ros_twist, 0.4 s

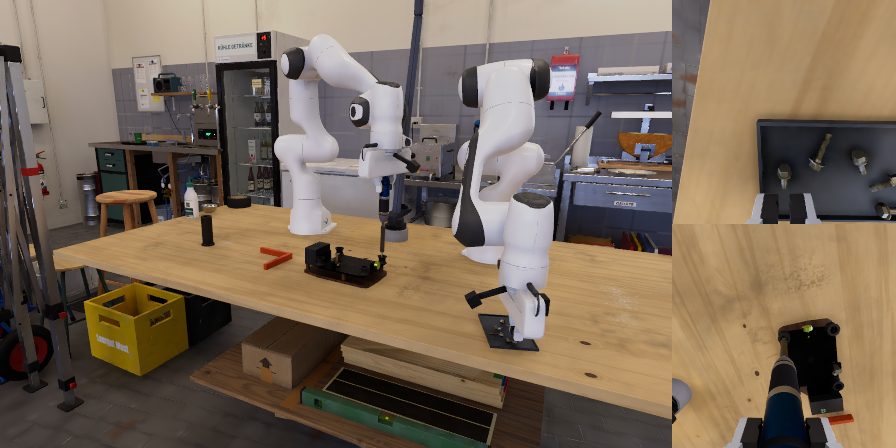R 377 97 1027, -1 0 -100, 96 -26 0, 30. L 626 497 792, 0 0 -100, -94 -35 0, 8. Camera 1516 540 1229, -86 -45 -25, -47 88 0

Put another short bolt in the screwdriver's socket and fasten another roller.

right_twist: {linear: {x: 0.000, y: -0.001, z: -0.012}, angular: {x: 0.00, y: 0.00, z: 0.00}}
right_gripper: {position: 0.000}
left_twist: {linear: {x: 0.003, y: 0.001, z: -0.025}, angular: {x: 0.00, y: 0.00, z: 0.00}}
left_gripper: {position: 0.009}
